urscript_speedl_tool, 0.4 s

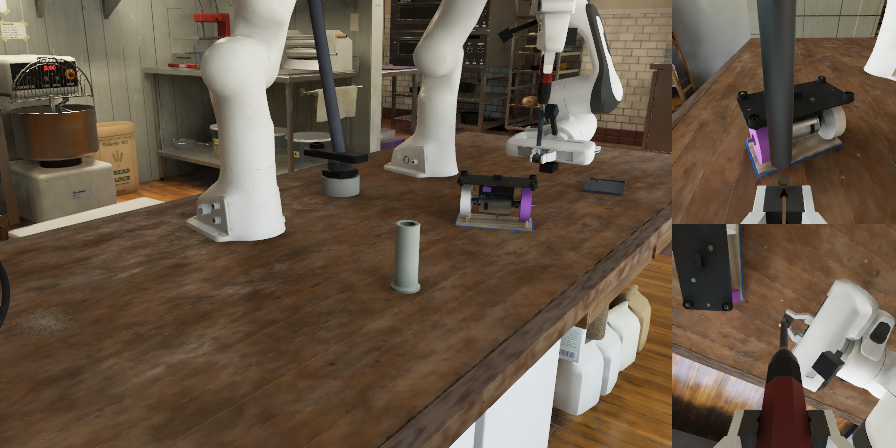R 460 73 1353, 0 100 1, 22 -1 97, 27. L 466 278 1362, -64 17 -75, -76 1 65, 2. Camera 396, 0 30 95, 100 0 0

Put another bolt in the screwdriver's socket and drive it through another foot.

speedl(in_tool([0.003, -0.001, 0.023, 0.00, 0.00, 0.00]), a=5) # right
rq_move(255) # right
speedl(in_tool([0.000, 0.000, 0.000, 0.00, 0.00, 0.00]), a=5) # left
rq_move(242) # left
